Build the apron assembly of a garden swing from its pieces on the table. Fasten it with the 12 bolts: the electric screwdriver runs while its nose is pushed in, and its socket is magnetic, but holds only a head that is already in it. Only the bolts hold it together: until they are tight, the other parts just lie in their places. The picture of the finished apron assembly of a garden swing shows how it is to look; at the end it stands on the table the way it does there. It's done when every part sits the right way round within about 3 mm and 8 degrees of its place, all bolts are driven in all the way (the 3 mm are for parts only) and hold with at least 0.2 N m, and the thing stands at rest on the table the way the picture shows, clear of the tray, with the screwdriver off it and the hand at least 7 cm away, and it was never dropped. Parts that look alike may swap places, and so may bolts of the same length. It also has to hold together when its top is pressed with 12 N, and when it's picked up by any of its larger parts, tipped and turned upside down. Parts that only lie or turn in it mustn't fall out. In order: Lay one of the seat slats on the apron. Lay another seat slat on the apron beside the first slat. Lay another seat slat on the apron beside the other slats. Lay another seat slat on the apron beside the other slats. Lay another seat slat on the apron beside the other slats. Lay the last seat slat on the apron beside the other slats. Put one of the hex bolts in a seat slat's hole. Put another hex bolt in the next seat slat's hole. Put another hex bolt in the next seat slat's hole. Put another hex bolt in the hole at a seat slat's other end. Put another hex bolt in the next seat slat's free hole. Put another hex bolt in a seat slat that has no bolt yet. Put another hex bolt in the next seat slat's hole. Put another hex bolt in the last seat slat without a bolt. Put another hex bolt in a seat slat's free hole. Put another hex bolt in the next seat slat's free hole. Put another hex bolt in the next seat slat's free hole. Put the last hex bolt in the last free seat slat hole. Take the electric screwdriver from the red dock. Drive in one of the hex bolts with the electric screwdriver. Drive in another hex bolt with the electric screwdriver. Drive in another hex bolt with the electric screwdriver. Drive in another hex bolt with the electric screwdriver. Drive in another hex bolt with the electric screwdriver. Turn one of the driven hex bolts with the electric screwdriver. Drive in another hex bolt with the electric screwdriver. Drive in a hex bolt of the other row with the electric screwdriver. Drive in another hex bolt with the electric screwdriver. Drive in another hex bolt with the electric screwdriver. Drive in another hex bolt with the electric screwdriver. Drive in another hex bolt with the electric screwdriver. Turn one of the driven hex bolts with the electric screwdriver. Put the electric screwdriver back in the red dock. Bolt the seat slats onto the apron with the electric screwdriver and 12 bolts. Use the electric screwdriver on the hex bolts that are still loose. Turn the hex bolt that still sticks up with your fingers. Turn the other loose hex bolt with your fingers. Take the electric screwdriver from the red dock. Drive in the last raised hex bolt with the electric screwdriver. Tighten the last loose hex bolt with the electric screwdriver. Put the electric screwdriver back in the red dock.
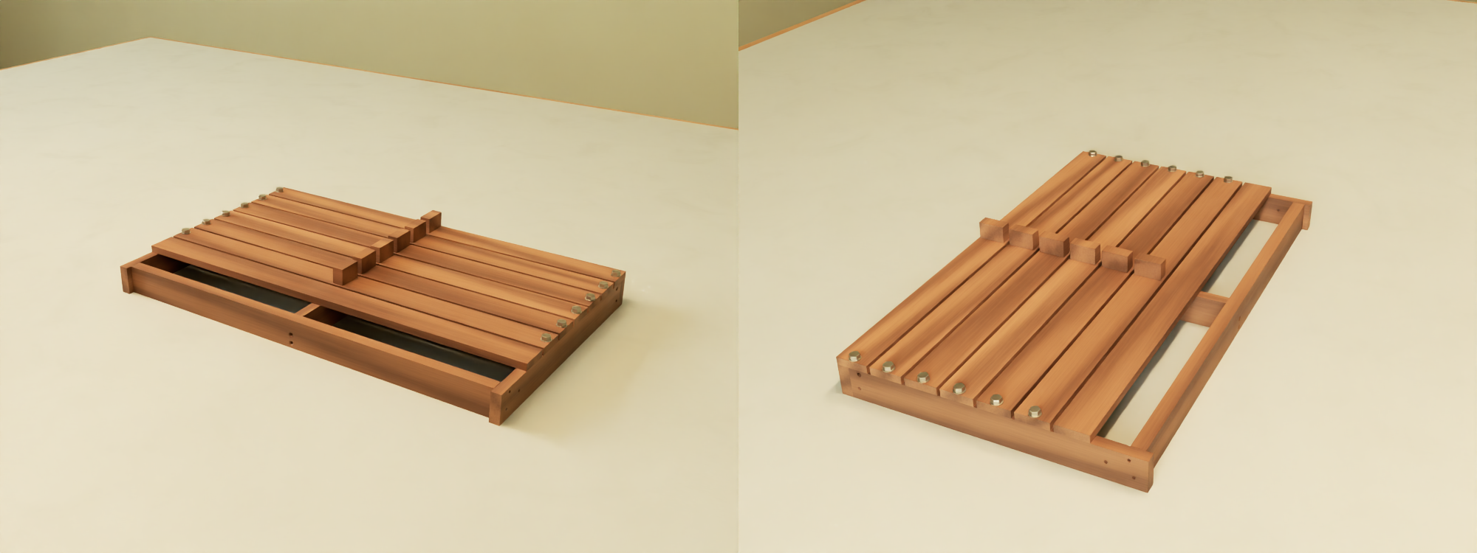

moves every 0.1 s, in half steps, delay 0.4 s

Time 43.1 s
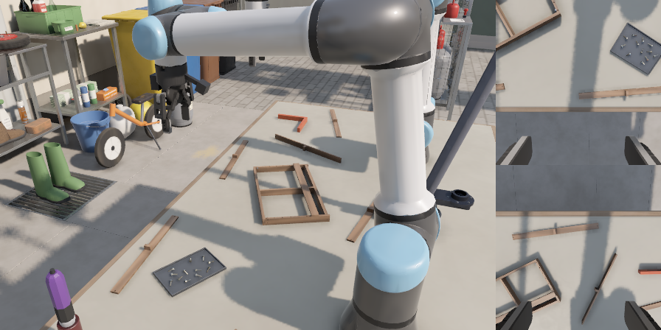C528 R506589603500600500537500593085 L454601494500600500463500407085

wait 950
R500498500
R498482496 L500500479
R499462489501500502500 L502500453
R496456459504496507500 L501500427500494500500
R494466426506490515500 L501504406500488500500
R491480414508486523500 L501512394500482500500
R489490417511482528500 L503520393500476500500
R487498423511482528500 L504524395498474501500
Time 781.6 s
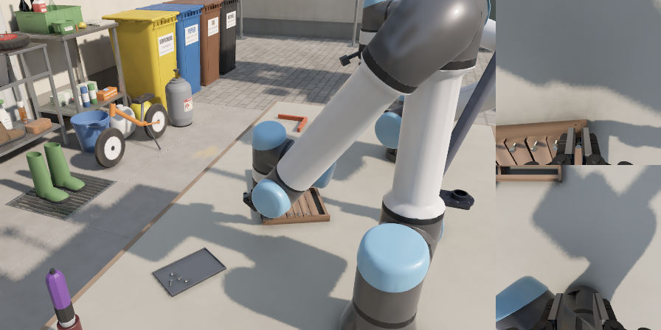C528 R595610583501600500491500600030 L511663485500595530400500501006

L503502501500500500515
L503502501500500500504
hold
hold
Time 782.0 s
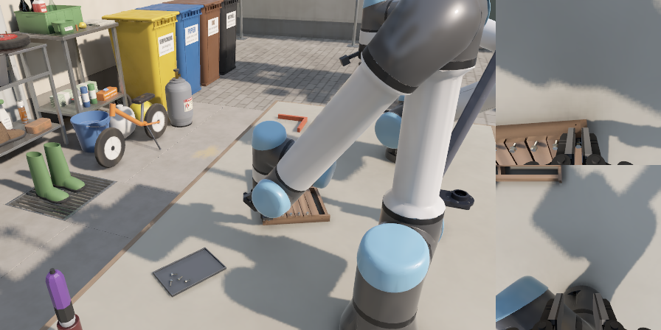C528 R595610583501600500491500600030 L511663485500595530400500501006

hold
hold
hold
hold
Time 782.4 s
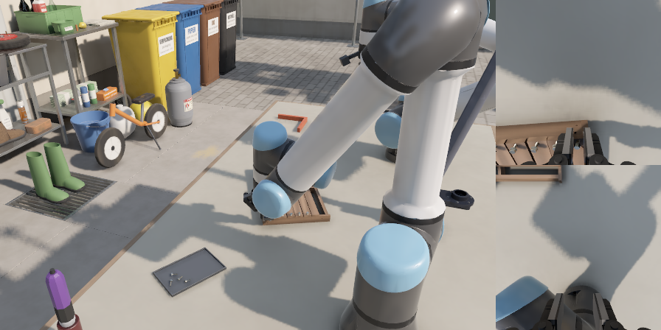C528 R595610583501600500491500600030 L511664485500595530400500501010

hold
hold
hold
hold
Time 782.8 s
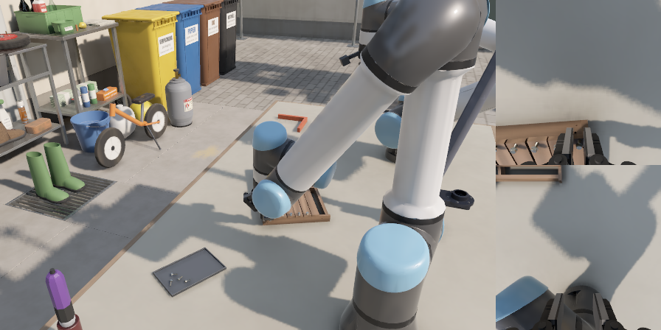C528 R595610583501600500491500600030 L511664485500595530400500501010

hold
hold
hold
hold
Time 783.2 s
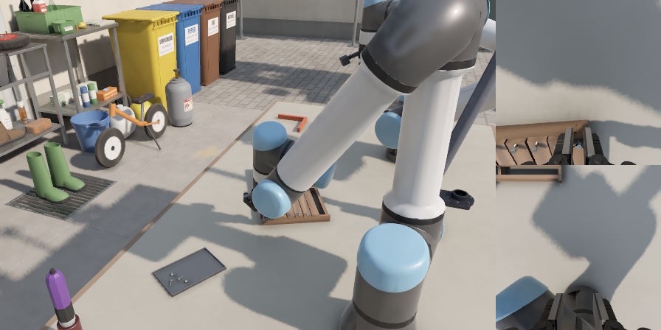C528 R595610583501600500491500600030 L511663485500595530400500501010

hold
hold
hold
hold
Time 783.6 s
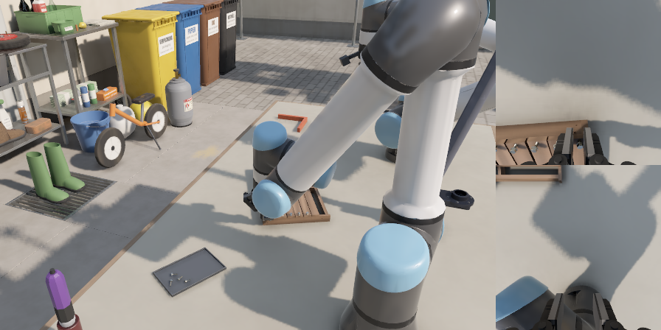C528 R595610583501600500491500600030 L511663485500595530400500501010

hold
hold
hold
hold
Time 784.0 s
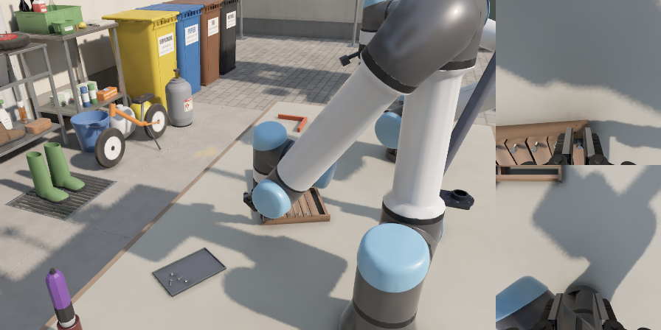C528 R595610583501600500491500600030 L511663485500595530400500501010

hold
hold
hold
hold
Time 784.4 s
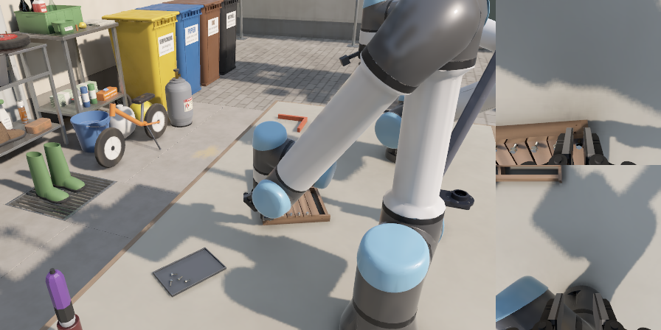C528 R595610583501600500491500600030 L511663485500595530400500501010

hold
hold
hold
L500496500
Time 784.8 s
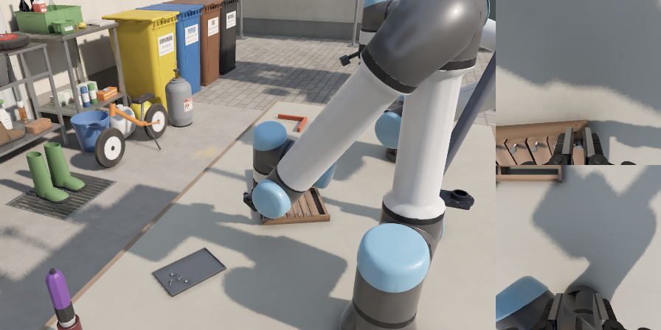C528 R595610583501600500491500600030 L511663485500595530400500501010

L499474498
L497454495497498499500
L479452482491490500500
L459460470483480498500
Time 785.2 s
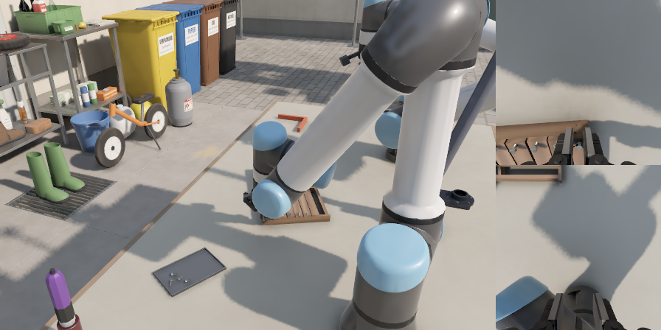C528 R595610583501600500491500600030 L511663485500595530400500501010

L457476467477474496500
L461488467476472497512
L465494469475472496500
L465494469474472494500
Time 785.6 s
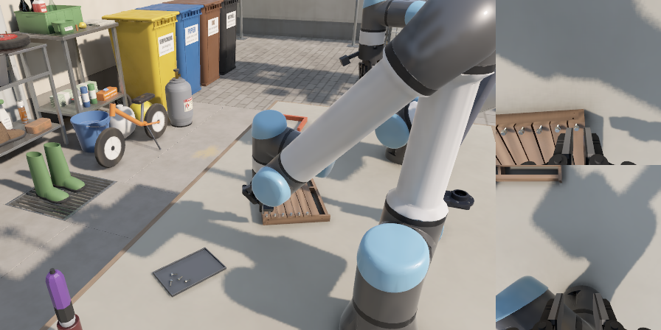C528 R595610583501600500492500600030 L508655482498596526400499495010

L464496467474470494500
L464498467475470491500
L465500469476472490500
L466498471478472489500
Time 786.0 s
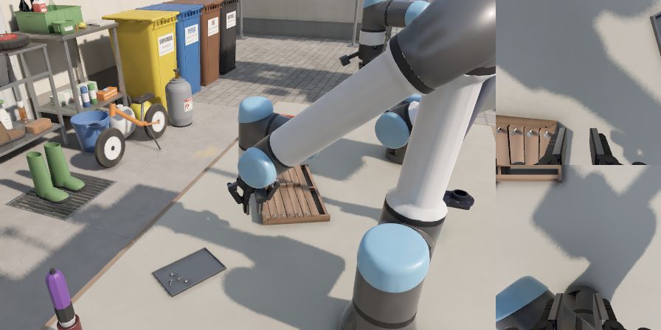C528 R595610583501600500491500600030 L500652475498600509403500475022

L466498471477472487500
L465496469477472487500
L465498469478472485500
L464500472480470484500
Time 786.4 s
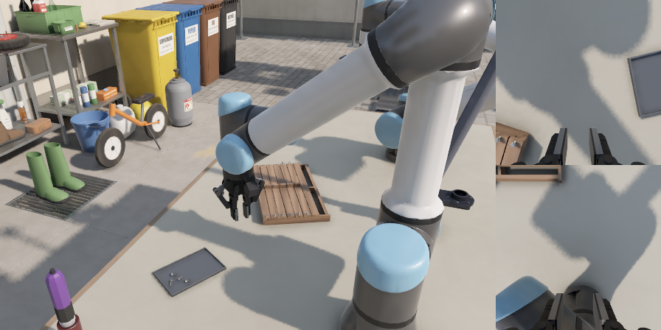C528 R595610583501600500491500600030 L492651468505599491411500454022

L466502471481470483500
L465502469481472483500
L466504471483472482500
L466502471484472479500
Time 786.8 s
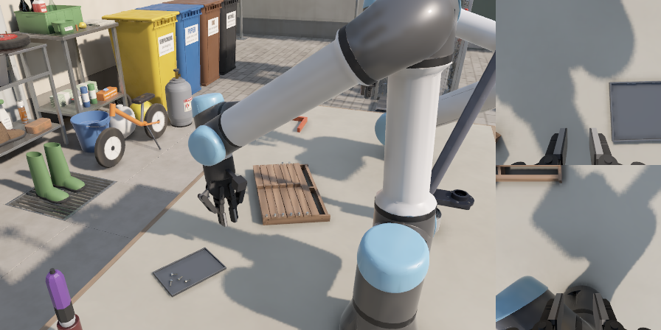C528 R595610583501600500491500600030 L484651461519596478423500436022

L466502471486472478500
L464502472486472478500
L465502474488472477500
L467504473488472477500
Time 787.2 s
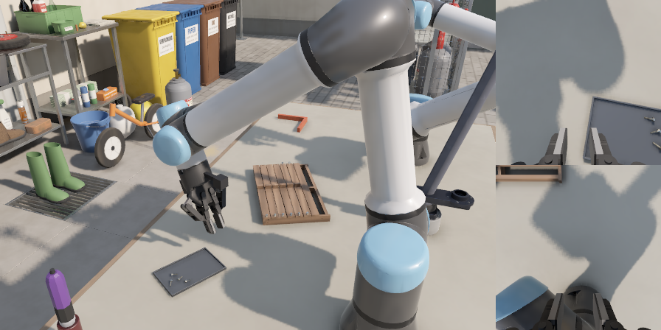C528 R595610583501600500491500600030 L477651455536589472439500421022

L468504472489472476500
L469504473492472477500
L468506474494470476500
L466508475495472473500
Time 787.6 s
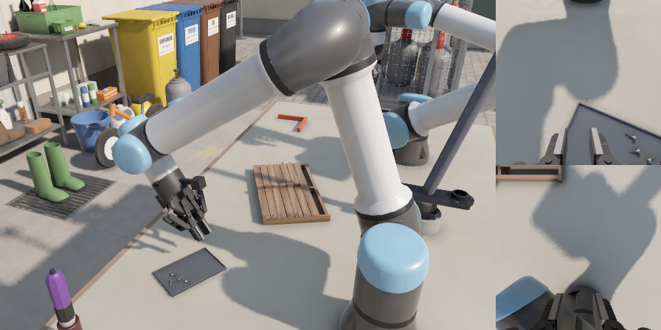C528 R595610583501600500491500600030 L469651449556578474457500410022

L465512474495472473500
L467516477495472475500
L466524475498472476500
L466534475501474477500
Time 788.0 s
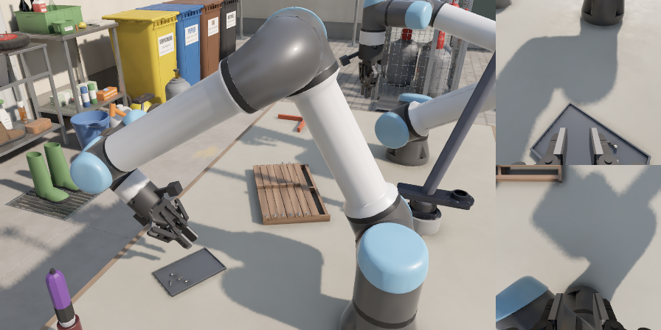C528 R595610583500600500491500600030 L462652443574566483478500402022

L477542483501484486500
L490544494
L496526502
R500500500 L498510501500500500500
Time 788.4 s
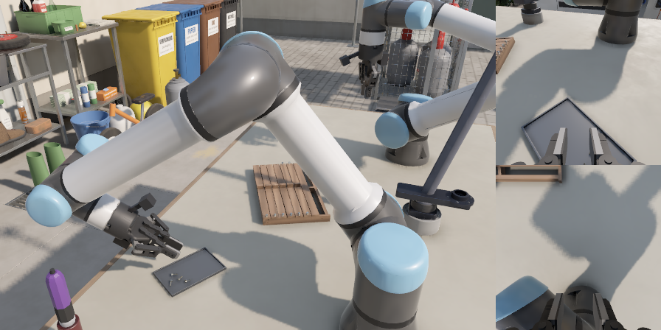C528 R595610583500600500491500600030 L455656437586551498498500400022

hold
L500500500
hold
hold
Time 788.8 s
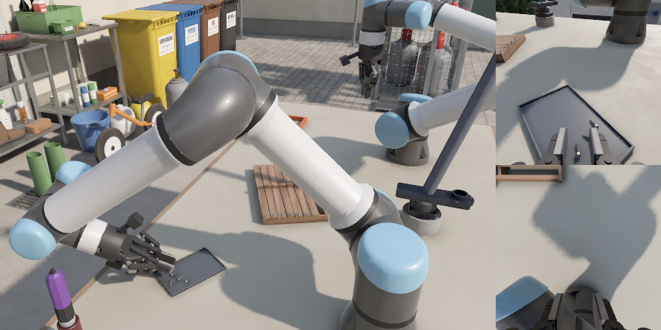C528 R595610583501600500491500600030 L452663436588547503503500400022

hold
hold
hold
hold
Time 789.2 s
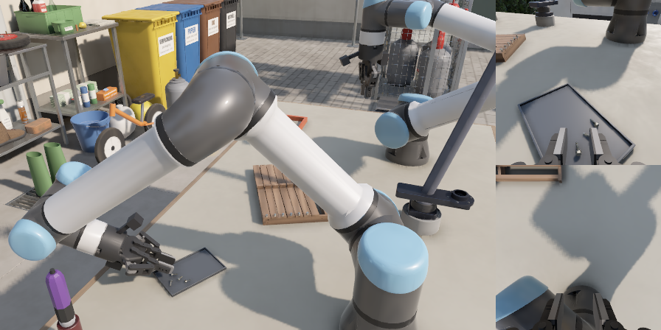C528 R595610583501600500491500600030 L452663436588547503503500400022

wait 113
L500500500500500500488
L500504500
L502510499
L502514499
L500514500
L500512500
L500508500
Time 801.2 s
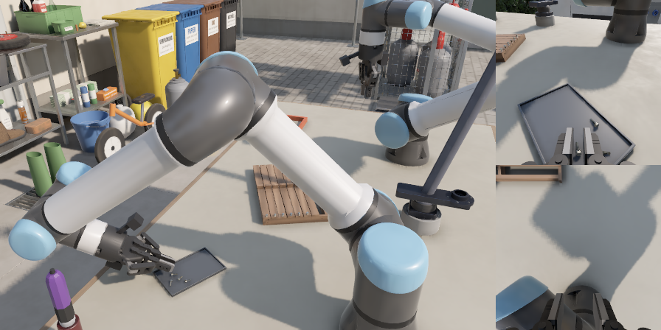C528 R595610583501600500491500600030 L452664436588547503503500400010

L499506503
L498504505
L499502507
L499502507
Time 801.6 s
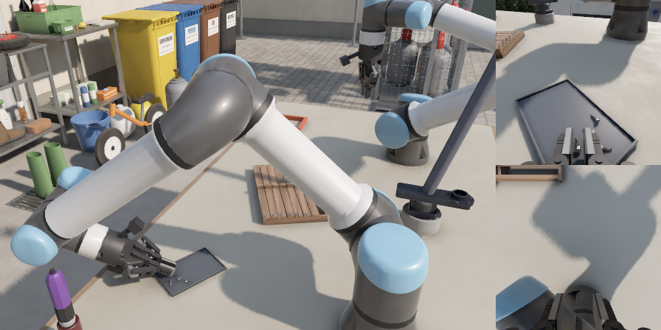C528 R595610583501600500491500600030 L453667436588547503503500400010

hold
L499502503
hold
hold
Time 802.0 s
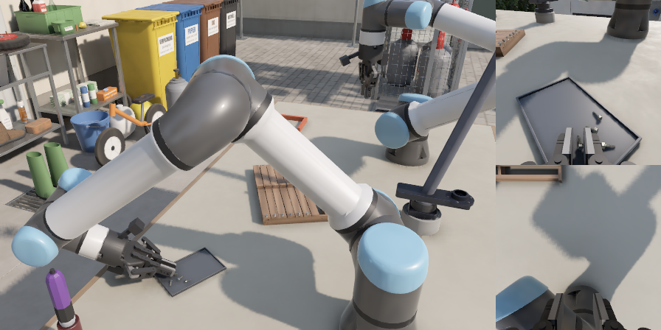C528 R595610583501600500491500600030 L452667437588547503503500400010

hold
hold
hold
hold
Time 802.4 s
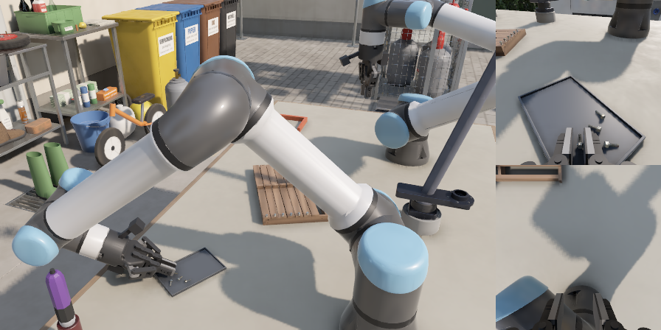C528 R595610583501600500491500600030 L452668438588547503503500400010

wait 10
L502502499
hold
L502502499
hold
hold
L500500500500500500490
hold
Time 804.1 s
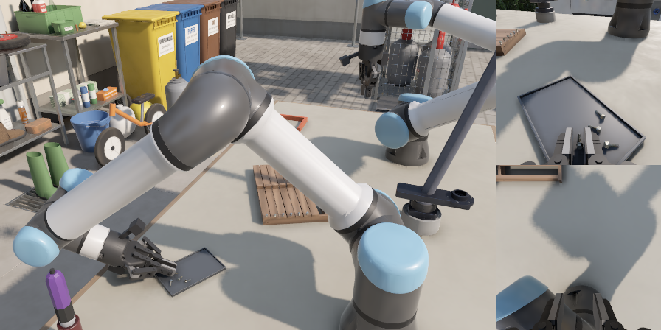C528 R595610583501600500491500600030 L452668438588547503503500400010

hold
hold
L500502500
hold
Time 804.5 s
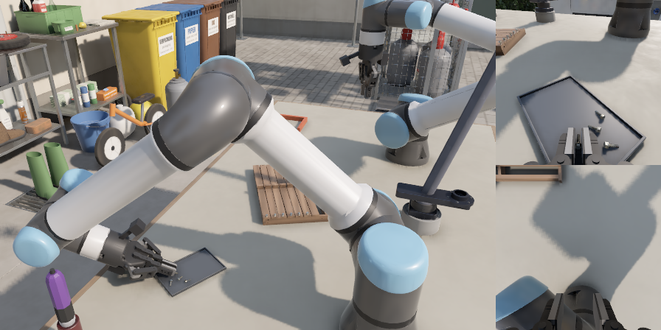C528 R595610583501600500491500600030 L453668438588547503503500400006

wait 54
L500500500
L501480502
L504454507500498500500
L516442533498494505500
L530446559499488510500
L536460574499482514500
L534474575499474519500
L533482573496470523500
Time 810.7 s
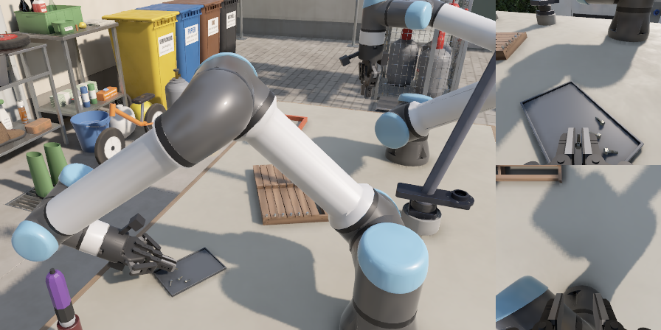C528 R595610583501600500491500600030 L453662439588547504504500400006

L530488568496468525500
L536490569496470525500
L541492571495470523500
L538492570492470523500
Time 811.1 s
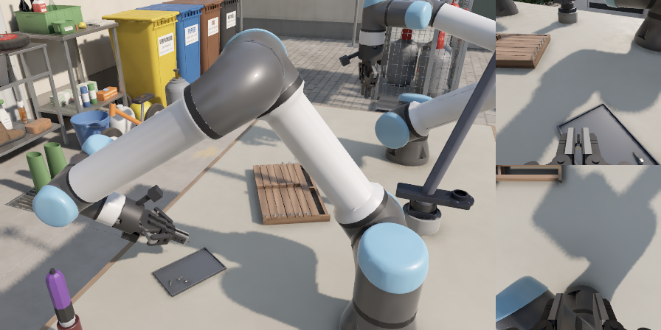C528 R595610583501600500491500600030 L461654455581557515519499402006

L535492568492470523500
L535492568490468524500
L535494568489468522500
L537494567488470520500
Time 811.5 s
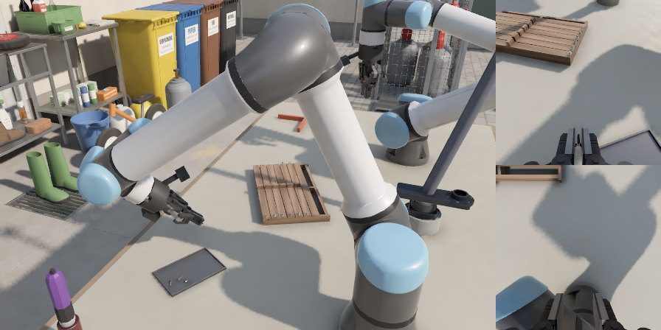C528 R595610583501600500491500600030 L469652470565571527539499408006

L537492567487470518500
L537492567486470519500
L535494568486470519500
L535496568485470518500
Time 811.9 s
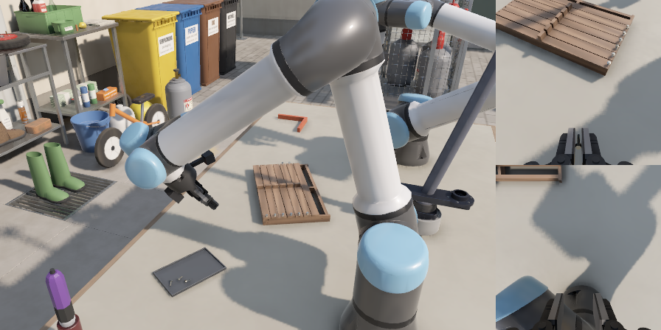C528 R595610583501600500491500600030 L477651485546582533559500419006

L535494568484470516500
L533496569482470517500
L535500572481470515500
L535502572482472512500
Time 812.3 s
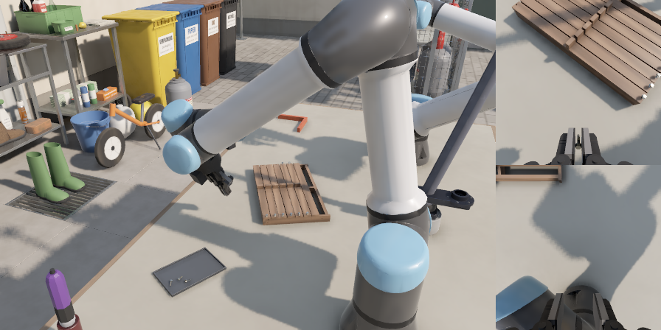C528 R595610583501600500491500600030 L484649499528591531575500434006

L534502570482472512500
L536498569481472511500
L534494570480472509500
L536496569479472507500
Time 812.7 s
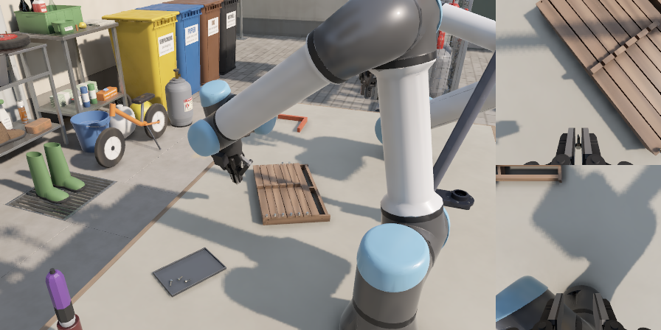C528 R595610583501600500491500600030 L492649514512597522587500451006

L537500567479472507500
L537502564479472507500
L537504564478472505500
L537506564479472503500
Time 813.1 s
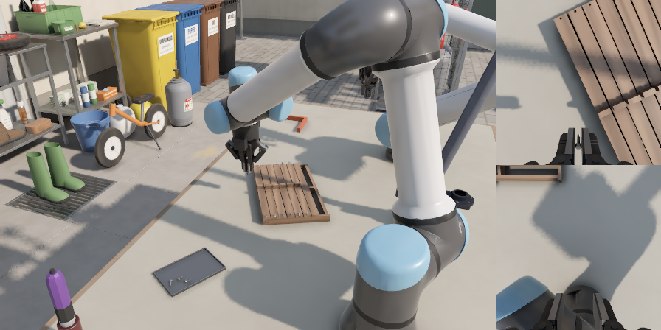C528 R595610583501600500491500600030 L500648530501600508596501471006

L538504566478472501500
L540506569477472499500
L542510573477474499500
L542520573482478496500
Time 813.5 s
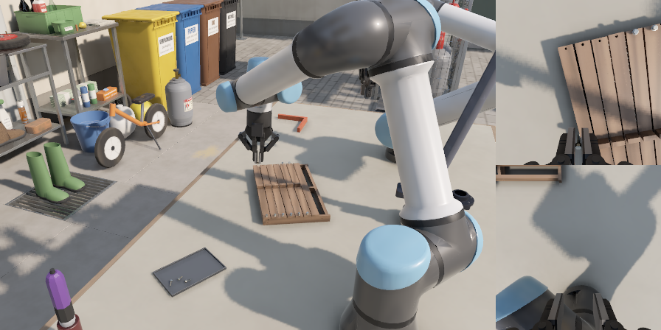C528 R595610583501600500491500600030 L508649544497600491600502492006

L540530569489484497500
L525538546495492498500
L511540519497498499500
L500526504
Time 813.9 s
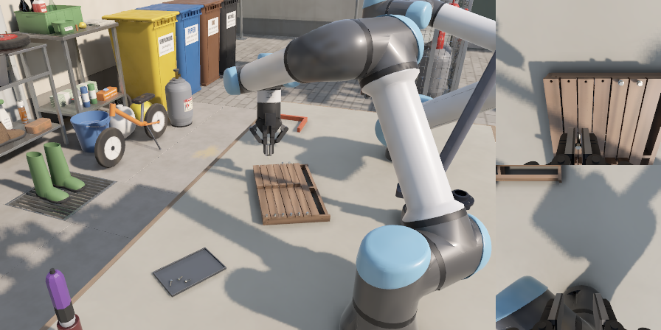C528 R595610583501600500491500600030 L517650559500597474599503512006

hold
L498498501
hold
hold
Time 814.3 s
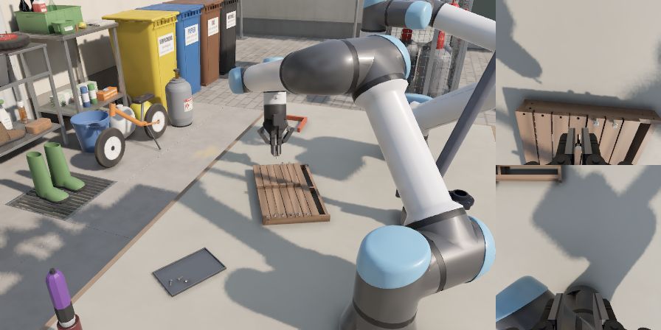C528 R595610583501600500491500600030 L521658567503595469599502517006

L500500500
hold
hold
hold
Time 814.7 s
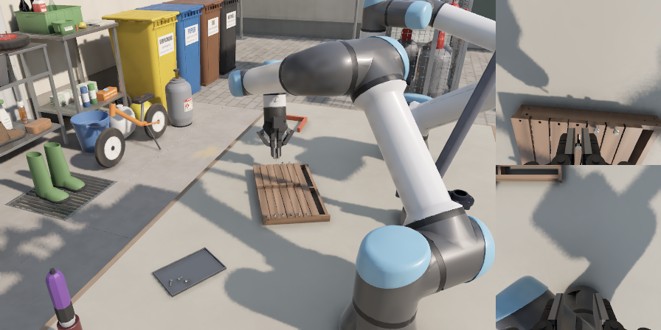C528 R595610583501600500491500600030 L521658567503595470599502517006

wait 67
L500502500
L498508501
L497512499
L497510499
L500508500
L500506500
L500504500
hold
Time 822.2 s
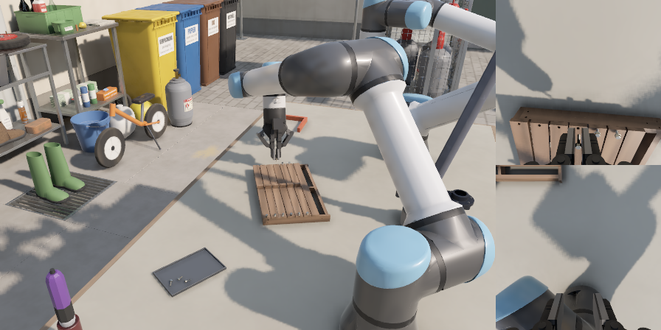C528 R595610583501600500491500600030 L521660567503595470599502517006

hold
hold
hold
hold
